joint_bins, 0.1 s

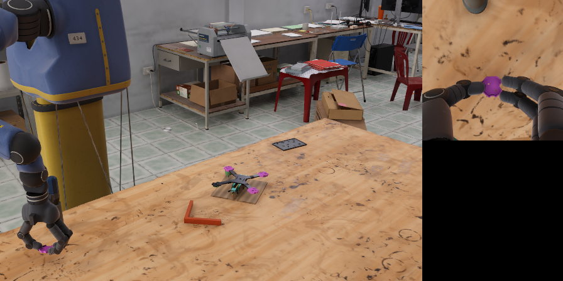R joints 68 62 -93 102 -70 -15 87, 645 -454 39, -1 1 -100, 76 65 0, 28, tips 0 -26 158, 15 25 160, -15 24 159. Torso joints 817. Base. Camera 1878 -831 893, -70 60 -38, 65 76 0

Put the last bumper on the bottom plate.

132 127 131 133 121 130 134 22 128 128 128 128 128 128 128 128 128 128 128 128 128
